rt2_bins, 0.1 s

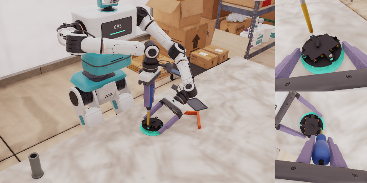R 521 -126 180, -1 0 -100, 34 -94 0, 35. L 509 -78 22, -15 -86 -48, -98 17 0, 118. Base. Camera 1320 -933 911, -63 58 -51, 67 74 1

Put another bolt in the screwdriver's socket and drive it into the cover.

0 128 128 127 128 128 128 206 128 128 128 128 128 128 20 128 128 128
